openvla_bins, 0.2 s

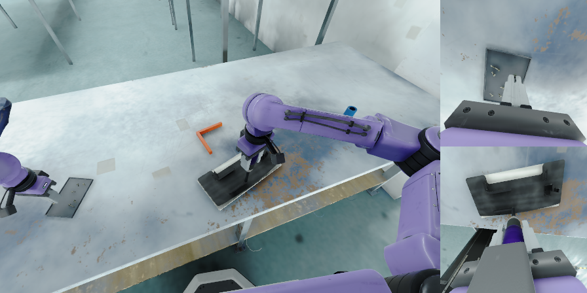R 95 46 606, -1 61 80, 79 -49 38, 37. L -561 175 659, 0 58 81, -100 -4 3, 2. Base. Camera 666, 0 -62 -78

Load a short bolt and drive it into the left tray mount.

128 128 128 128 128 128 2 128 128 128 128 128 128 14 128 128 128
